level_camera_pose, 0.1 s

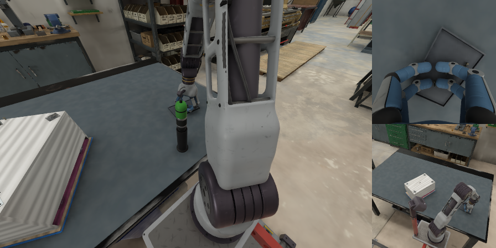R 3 439 538, -5 99 -10, -89 0 45, 6, tips 18 -11 131, 18 11 130, -18 11 131, -18 -11 131. Base. Camera 443, 0 72 70, 100 0 0
R501610385495599490411500545006t500500500i500500500m500500500r500500500 B500500500

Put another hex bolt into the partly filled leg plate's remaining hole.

R501610385495599490411500545004t500502500m500498500r500501500
